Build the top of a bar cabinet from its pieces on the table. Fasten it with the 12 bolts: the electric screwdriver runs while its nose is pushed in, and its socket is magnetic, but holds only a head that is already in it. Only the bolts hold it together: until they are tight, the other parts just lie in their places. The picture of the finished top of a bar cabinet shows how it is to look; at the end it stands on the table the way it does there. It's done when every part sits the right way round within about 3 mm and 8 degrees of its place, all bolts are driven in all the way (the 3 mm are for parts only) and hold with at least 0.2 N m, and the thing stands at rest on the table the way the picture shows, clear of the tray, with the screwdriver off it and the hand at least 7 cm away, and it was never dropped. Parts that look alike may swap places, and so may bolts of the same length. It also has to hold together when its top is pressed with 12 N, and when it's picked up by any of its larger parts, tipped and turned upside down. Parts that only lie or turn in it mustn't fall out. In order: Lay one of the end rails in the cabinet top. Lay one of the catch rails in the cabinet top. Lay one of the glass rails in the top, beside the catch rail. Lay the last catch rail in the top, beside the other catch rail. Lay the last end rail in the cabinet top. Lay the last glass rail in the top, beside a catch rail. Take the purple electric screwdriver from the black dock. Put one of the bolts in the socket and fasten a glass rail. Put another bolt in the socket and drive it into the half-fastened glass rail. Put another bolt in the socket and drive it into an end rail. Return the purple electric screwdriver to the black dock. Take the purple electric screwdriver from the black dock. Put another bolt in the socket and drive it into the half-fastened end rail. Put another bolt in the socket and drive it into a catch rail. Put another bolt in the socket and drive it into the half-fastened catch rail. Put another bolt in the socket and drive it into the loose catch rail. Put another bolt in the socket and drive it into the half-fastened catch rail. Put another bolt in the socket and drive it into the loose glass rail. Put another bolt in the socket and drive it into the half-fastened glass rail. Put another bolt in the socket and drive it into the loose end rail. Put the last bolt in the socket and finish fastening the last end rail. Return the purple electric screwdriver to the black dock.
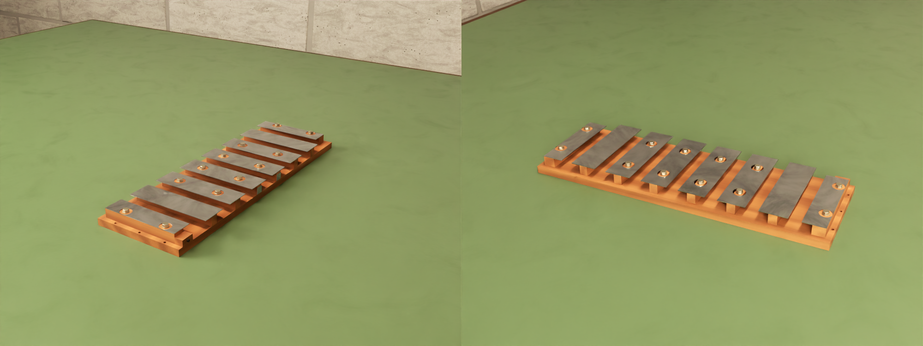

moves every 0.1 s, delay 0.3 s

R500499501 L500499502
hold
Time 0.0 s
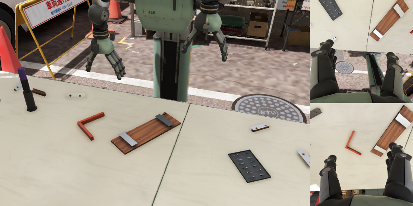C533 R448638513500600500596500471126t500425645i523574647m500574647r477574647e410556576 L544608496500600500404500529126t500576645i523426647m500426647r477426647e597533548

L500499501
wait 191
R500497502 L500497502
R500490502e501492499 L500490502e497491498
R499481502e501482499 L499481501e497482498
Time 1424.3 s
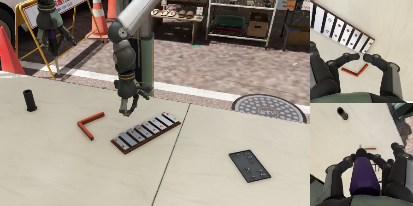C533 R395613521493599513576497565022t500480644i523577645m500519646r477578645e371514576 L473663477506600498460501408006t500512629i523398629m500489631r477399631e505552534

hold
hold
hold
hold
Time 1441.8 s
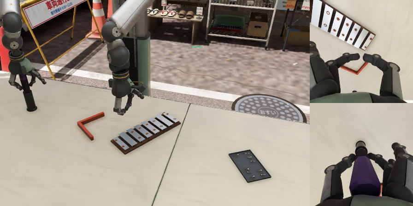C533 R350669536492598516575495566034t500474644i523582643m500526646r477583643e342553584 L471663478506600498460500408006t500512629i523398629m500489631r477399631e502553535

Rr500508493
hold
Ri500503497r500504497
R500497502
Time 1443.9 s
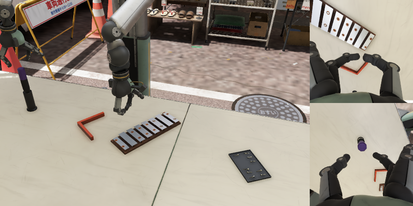C533 R351637534492598516575495566058t500462645i523600631m500537646r477600632e338535587 L471663478506600498460501408006t500512629i523398629m500489631r477399631e502553535

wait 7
R501498500
R502497496499500499500
R504497489497500499500
R508497480495500498500
R511497473494500497500
R512497470493500497500e515502489
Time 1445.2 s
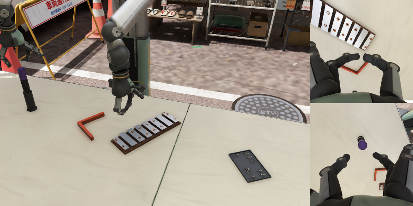C533 R352636531493599514575496566058t500462645i523600631m500537646r477600631e339535586 L471663478506600498460500408006t500512629i523398629m500489631r477399631e502552535

R511497473492500497500
R506498485493501498500
R501500500495501498500
R495503516
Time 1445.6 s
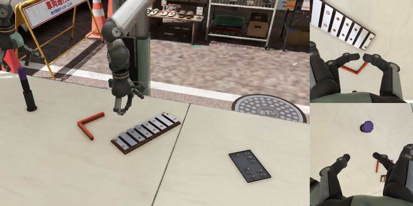C533 R357635518498600504575499566058t500462645i523600631m500537646r477600631e344535583 L471663478506600498460501408006t500512629i523398629m500489631r477399631e502553535

R489504527
R488504533
R489503533
R491502529
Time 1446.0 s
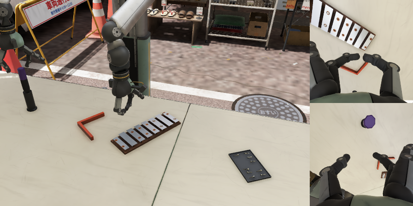C533 R355637522500600500576500565058t500462645i523600631m500537646r477600631e336535588 L471663478506600498460500408006t500512629i523398629m500489631r477399631e503552535

R492501524
R495501516
R497500509
R499499505
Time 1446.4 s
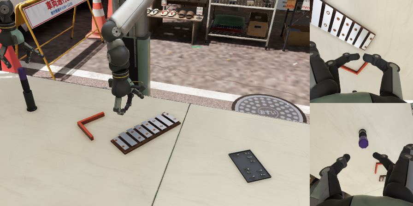C533 R351638534500600500576500565058t500462645i523600631m500537646r477600631e328535596 L471662478506600498460500408006t500512629i523398629m500489631r477399631e502553535

hold
R501499501
hold
hold
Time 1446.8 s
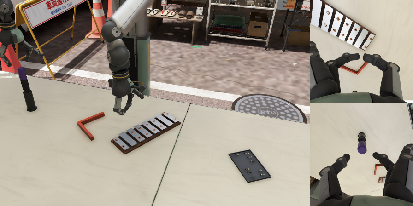C533 R349638537500600500576500565058t500462645i523600631m500537646r477600631e325535600 L471663478506600498460501408006t500512629i523398629m500489631r477399631e502553535

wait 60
R501500502499499500500t500501500i500502498m500499500r500503498
R501503502t500505499m500492499r500502498
R501507503499499499500t500511498i500499501m500484497r500498501
R501515503499498499500t500501500i500504496m500500501r500501499
R501523503i500504496e503511494
R502531502500498500500
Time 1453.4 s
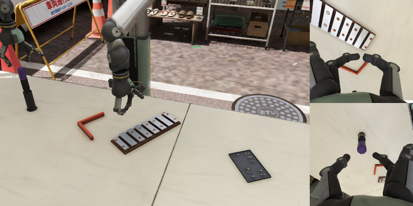C533 R350639537500600499575500566051t500464645i523599632m500532646r477601630e324536600 L471663478506600498460500408006t500512629i523398629m500489631r477399631e502553535

R502536501i500504496
R502539502i500504496
R501532501
R501526502499500500500
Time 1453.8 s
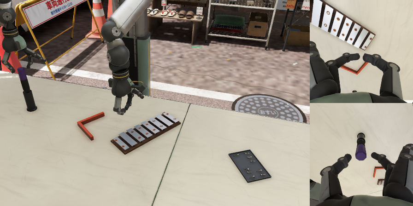C533 R350649538501600499573500568051t500465645i523599632m500534647r477602629e325540599 L471662478506600498460500408006t500512629i523398629m500489631r477399631e502552535

R501517501
R500510500
R499505500
hold
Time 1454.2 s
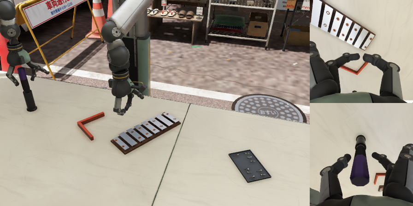C533 R350665538501600499573500568053t500464645i523599632m500534647r477602629e328550596 L471663478506600498460500408006t500512629i523398629m500489631r477399631e502552535

hold
hold
hold
hold
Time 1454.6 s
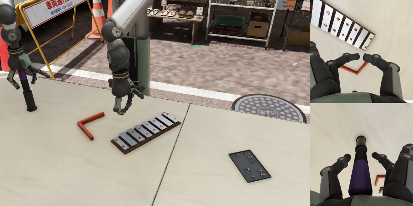C533 R350667538501600499573500568053t500464645i523599632m500534647r477602629e328551596 L471663478506600498460500408006t500512629i523398629m500489631r477399631e502552535

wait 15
R501500500
R502502499
R502503499
R501503500
R501503501
R501503502
R501502502
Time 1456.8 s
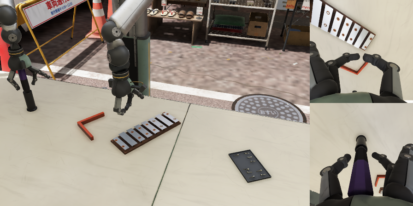C533 R350668537501600499573500568053t500464645i523599632m500534647r477602629e329552595 L471663478506600498460500408006t500512629i523398629m500489631r477399631e502552535

R500502501
R500503501
R501499501
hold
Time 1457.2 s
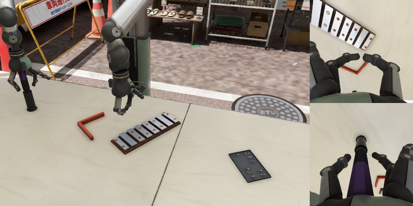C533 R351670537501600498573500568053t500464645i523599632m500534647r477602629e329553595 L471663478506600498460500408006t500512629i523398629m500489631r477399631e502552535

hold
hold
R500499502
hold
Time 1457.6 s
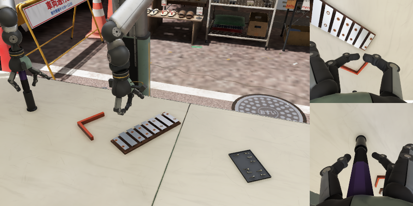C533 R351670537501600499573500568053t500464645i523599632m500534647r477602629e329553595 L471663478506600498460500408006t500512629i523398629m500489631r477399631e502552535

Rt500502500i500503497m500497499
Rt500505500m500494499
hold
Rt500505500m500495500
Rt500505500i500504496m500496500
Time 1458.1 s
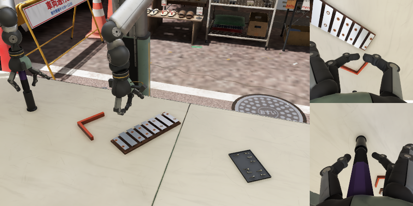C533 R351670537501600498573500568051t500465645i523599633m500533647r477602629e329553595 L471663478506600498460500408006t500512629i523398629m500489631r477399631e502552535

Rt500505500m500496500
Rt500506499i500503497m500491498r500499501
Rt500515496i500501499m500478493r500494505
Rt500517495i500497502m500476492
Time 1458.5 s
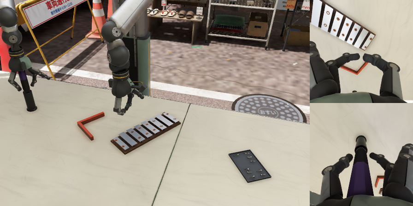C533 R351670537501600499573500568039t500470645i523598633m500527646r477602629e329553595 L471663478506600498460500408006t500512629i523398629m500489631r477399631e502552535

Rt500520493i500496503m500472488r500494505
Rt500522491i500496503m500468484r500494505
Rt500524490i500498501m500466483r500493505
Ri500499501r500493505
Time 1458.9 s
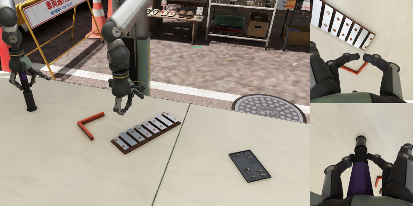C533 R351670537501600499573500568023t500478644i523594637m500518645r477598633e329553595 L471663478506600498460500408006t500512629i523398629m500489631r477399631e502552535

Rr500495504
Rm500466482r500494503
Ri500501499r500497502
Rr500501500
